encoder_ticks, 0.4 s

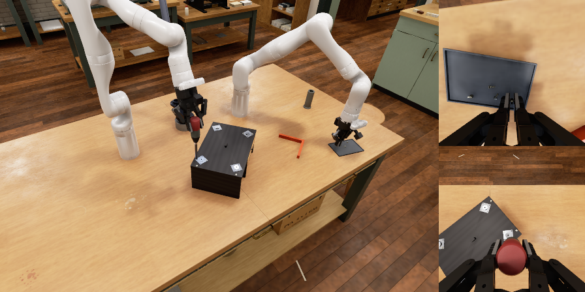R joints 10 -2 -30 111 17 53 131, 390 -142 320, 41 1 -91, 0 -100 -1, 36. L joints -25 50 2 81 -2 49 34, 563 575 37, 0 0 -100, -11 -99 0, 6. Camera 1112 -519 932, -62 42 -66, 54 84 2
2158,2021,1701,3314,2243,2651,3543,36,1764,2622,2072,2969,2024,2603,2434,6

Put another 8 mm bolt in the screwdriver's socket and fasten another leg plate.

2158,2022,1701,3321,2244,2644,3541,26,1767,2634,2072,2959,2023,2601,2431,0
